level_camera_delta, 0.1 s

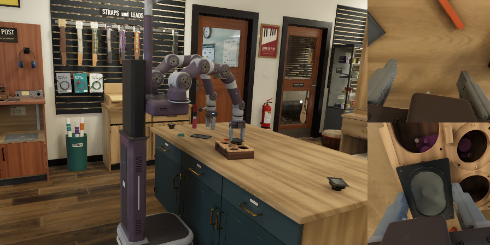R 364 467 1890, 0 100 0, -97 0 -24, 68. L 205 432 2080, 0 100 0, 27 0 -96, 94. Base. Camera 554, 1 19 98, 100 -3 0

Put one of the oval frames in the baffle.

R501504499500500500494 L500500500 B500500500
